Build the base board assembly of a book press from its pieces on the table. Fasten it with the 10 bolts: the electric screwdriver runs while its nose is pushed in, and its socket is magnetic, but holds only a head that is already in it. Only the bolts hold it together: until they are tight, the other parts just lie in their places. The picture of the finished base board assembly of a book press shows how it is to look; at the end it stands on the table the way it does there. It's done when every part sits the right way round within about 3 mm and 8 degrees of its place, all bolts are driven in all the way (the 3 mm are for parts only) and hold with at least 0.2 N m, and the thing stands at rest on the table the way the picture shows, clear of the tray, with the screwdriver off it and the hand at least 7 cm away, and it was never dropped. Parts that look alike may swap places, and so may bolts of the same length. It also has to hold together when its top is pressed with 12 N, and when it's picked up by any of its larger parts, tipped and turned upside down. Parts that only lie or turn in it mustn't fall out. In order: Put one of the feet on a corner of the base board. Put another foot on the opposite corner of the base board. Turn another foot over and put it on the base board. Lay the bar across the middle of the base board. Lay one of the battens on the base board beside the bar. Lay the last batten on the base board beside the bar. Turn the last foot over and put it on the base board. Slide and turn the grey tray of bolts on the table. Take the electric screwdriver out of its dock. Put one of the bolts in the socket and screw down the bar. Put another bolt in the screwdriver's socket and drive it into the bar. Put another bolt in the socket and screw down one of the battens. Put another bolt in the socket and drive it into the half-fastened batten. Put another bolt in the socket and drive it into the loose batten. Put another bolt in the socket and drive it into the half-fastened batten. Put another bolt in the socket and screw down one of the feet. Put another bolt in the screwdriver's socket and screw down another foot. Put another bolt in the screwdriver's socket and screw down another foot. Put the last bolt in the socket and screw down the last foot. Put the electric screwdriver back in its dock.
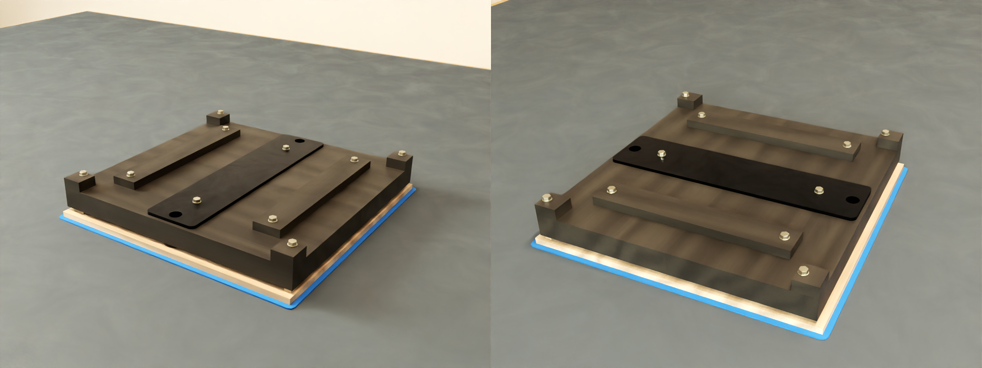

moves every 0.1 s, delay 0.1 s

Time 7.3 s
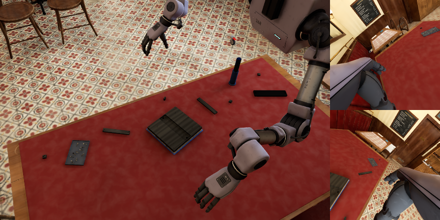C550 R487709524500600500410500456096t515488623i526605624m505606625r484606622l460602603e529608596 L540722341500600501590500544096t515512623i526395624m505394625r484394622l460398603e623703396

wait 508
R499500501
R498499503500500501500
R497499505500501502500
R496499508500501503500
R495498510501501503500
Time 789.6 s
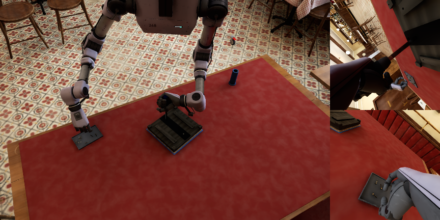C550 R390793458496600508547509412005t516532608i522561609m505543574r489540566l473538559e397721550 L487761467414515451546479414000t535437604i521462568m505463568r489468564l475470562e551734545

R505510504495500497500 Lr500492486
R506513505495500497500 Lr500492486
R506514505496500497500 Lr500492486
R504513503497500498500
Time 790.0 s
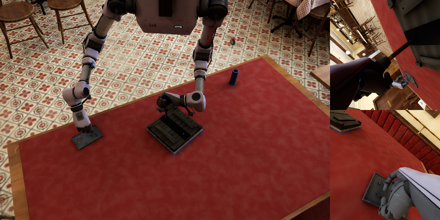C550 R392797459499600502547502412005t516532608i522561609m505543574r489540566l473538559e399721552 L487761467414515451546479414000t535437604i521462568m505463568r489468564l475470562e551734545

R501511502 Ll498489486
R500507500 Ll498489486
R500505500 Lr500492487
R501504501 Lr500492487
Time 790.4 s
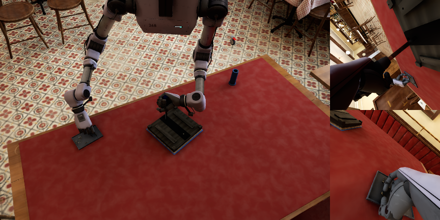C550 R393801460500600500547500412005t516532608i522561609m505543574r489540566l473538559e400722552 L487761467414515451546479414000t535437604i521462568m505463568r489468564l475470562e551734545

R501504501t500502500i500498500 Lr500492487
Rt500505500i500496500
Ri500496501 Ll498490485
Ri500495500
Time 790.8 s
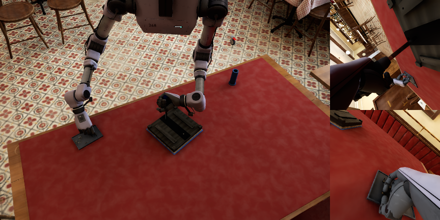C550 R393802459500600500547500412000t516536607i522558609m505543574r489540566l473538559e401723551 L487761467414515451546479414000t535437604i521462568m505463568r489468564l475470562e551734545

Rt500502501i500495500
Ri500495500
Rt500502501i500496500 Lr500492486
Rt500503501i500497500 Lr500492486
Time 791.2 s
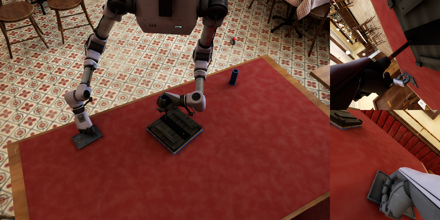C550 R393802459500600500547500412000t516538608i521553610m505543574r489540566l473538559e401723551 L487761467414515451546479414000t535437604i521462568m505463568r489468564l475470562e551734545

Rt500501500 Lr500492486
Rt500503498i500496497m500500499r500500499
R500501501m500500498r500500498l500500499
Rt501504498i500495497m500500497l500500498
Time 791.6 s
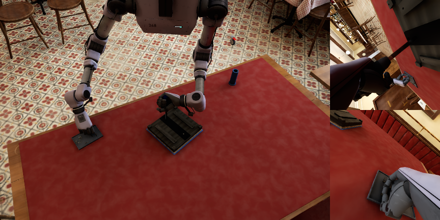C550 R393802459500600500547500412000t515540608i521551610m505543574r489540565l473538559e401723551 L487761467414515451546479414000t535437604i521462568m505463568r489468564l475470562e551734545

R500500501
Rr500500499
Lr500492487
hold
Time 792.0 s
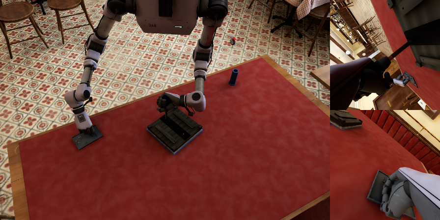C550 R393802460500600500547500412000t515540608i521550609m505543571r489540563l473538557e401723551 L487761467414515451546479414000t535437604i521462568m505463568r489468564l475470562e551734545

hold
Rm500500499
Lr500492486l498490485
Lr500492486l498490485
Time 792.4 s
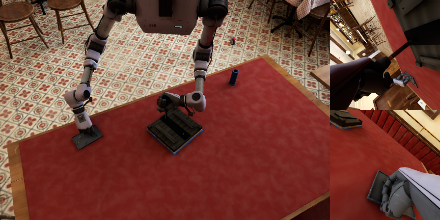C550 R393802460500600500547500412000t515540608i521550609m505543571r489540563l473538557e401723551 L487761467414515451546479414000t535437604i521462568m505463568r489468564l475470562e551734545

Rt501503499 Lr500492486l498490485
Ll498490485
hold
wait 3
Lr500492487
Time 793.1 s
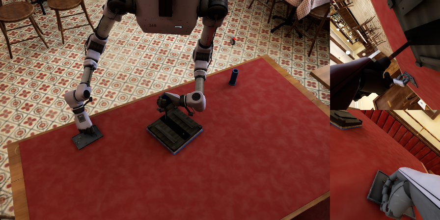C550 R393802460500600500547500412000t515540608i521550609m505543570r489540563l473538557e401723551 L487761467414515451546479414000t535437604i521462568m505463568r489468564l475470562e551734545

hold
hold
Lr500492486
Lr500492486
Lr500492486
Lr500492486
hold
Ll498490484
Lr500492487
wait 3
Lr500492486
Lr500492486
Lr500492486
Lr500492487
Lr500492487
hold
Lr500492486
Lr500492486
Lr500492486
Lr500492487
Lr500492487
Ll498490485
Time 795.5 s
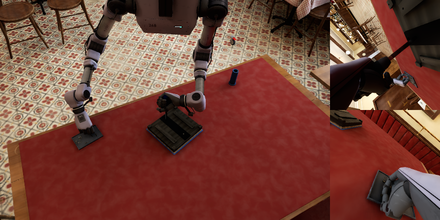C550 R393802460500600500547500412000t515540608i521550609m505543570r489540563l473538557e401723551 L487761467414515451546479414000t535437604i521462568m505463568r489468564l475470562e551734545

Lm501492489r500492486
Lr500492486
Lr500492486
Lr500492486
Lr500492487
hold
Lr500492486
Lr500492486
Lr500492486
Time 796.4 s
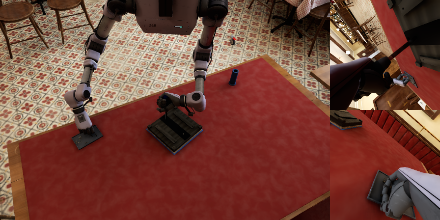C550 R393802460500600500547500412000t515540608i521550609m505543570r489540563l473538557e401723551 L487761467414515451546479414000t535437604i521462568m505463568r489468564l475470562e551734545

Lr500492486
Lr500492487
Lm501492488
Lm501492488r500492486
Lm501492488r500492486
Lm501492488r500492486
Lm501492488r500492487
Lm501492488r500492487
Lm501492488r500492486
Lm501492488r500492486
Lm501492488r500492486
Lm501492488r500492487
Lm501492488r500492487
Lm501492488r500492486
Lm501492488r500492486
Lm501492488r500492486
Lm501492488r500492487
Lm501492488r500492487
Lm501492488r500492486
Lm501492488r500492486
Li500493490m501492488r500492486
Lm501492488r500492487
Lm501492488r500492487
Lm501492488r500492487
Lm501492488r500492486
Lm501492488r500492486
Lm501492488r500492486
Lm501492488r500492487
Lm501492488r500492487
Lm501492488r500492487
Lm501492488r500492486
Lm501492488r500492486
Lm501492488r500492486
Lm501492488r500492487
Lm501492488r500492487
Lm501492488r500492487
Lm501492488r500492486
Lm501492488r500492486
Lm501492488r500492487
Lm501492488r500492487
Lm501492488r500492487
Lm501492488r500492486
Lr500492486
Lr500492486
Lr500492487l498489486
Lr500492487
Lr500492486
Lm501492487r500492486l498490485
Lm501492487r500492486
Lm501492487r500492487
Lr500492487
Lm501492488r500492486
Lm501492488r500492486
Lm501492488r500492486
Lm501492488r500492487
Lm501492488r500492487
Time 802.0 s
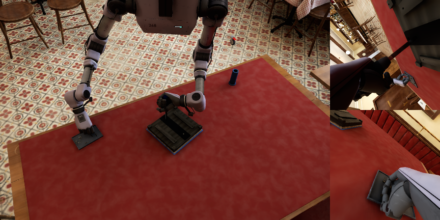C550 R393802460500600500547500412000t515540608i521550609m505543570r489540563l473538557e401723551 L487761467414515451546479414000t535437604i521462568m505463568r489468564l475470562e551734545

Lm501492488r500492486
Lm501492488r500492486l498490485
Lm501492488r500492486l498490485
Lm501492488r500492487l498490485
L501503501m501492488r500492487l498490485
R500498501 L501500501m501492488r500492487l498490485
R500495501 L501496501m501492488r500492486l498490485
R500490500i500497498 L500494501m501492488r500492486l498490485
R501486500 L501492501m501492488r500492486l498490485
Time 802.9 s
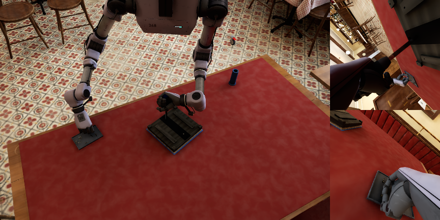C550 R393800460500600500547500412000t515540608i521549609m505543570r489540563l473538557e400722552 L487760467414515451546479414000t535437604i521462568m505463568r489468564l475470562e551734545

R500480500t501504498 L501487500m501492488r500492487l498490485
R500474499 L500486499m501492488r500492487l498490485
R508469494502501496500 L499482496499500502500m501492488r500492486
R518466488503502492500 L500478491498500504500m501492488r500492486
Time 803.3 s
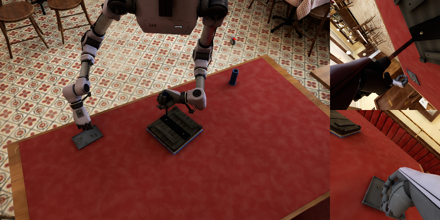C550 R393791460501600500547500412000t515540608i521550609m505543570r489540563l473538557e396719555 L487755467414513451546479414000t535437604i521463568m505463568r489468564l475470562e550734546

R530471480505504487500 L502475484497500506500m501492488r500492486
R538480475507505482500 L503474479495499508500i500493491m501492488r500492487
R542485473507505480500 L504474477494499509500m501492488r500492487
R543486473507505480500 L503473476494499509500m501492488r500492486
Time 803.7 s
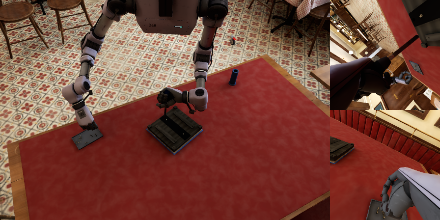C550 R408779451522597508541498409000t515540608i521550609m505543570r489540563l473538557e396720549 L488743460414501449549479416000t535437604i521462568m505463568r489468564l475470562e551735541

R544486473508506480500 L502473475494499509500m501492488r500492486
R543486473508506480500 L502474476494499510500m501492488r500492486
R543487472507505480500 L502473476494499510500m501492488r500492487
R544487472507505480500 L502473475494499510500m501492488r500492487l498490484
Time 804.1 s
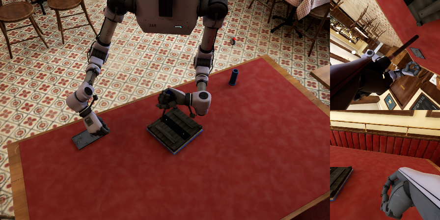C550 R426774441547587514533497406000t515540608i521550609m505543570r489540563l473538557e407727536 L488732451415486449553478418000t535437604i521462568m505463568r489468564l475470562e551736532

R544487473508506480500 L503473475494500509500m501492488r500492487l498490484
R543488474508506480500 L503473476494500509500m501492488r500492486
R543488474507506480500 L502473476495499510500m501492488r500492487
R544488474507506480500 L501472475495499510500m501492488r500492487
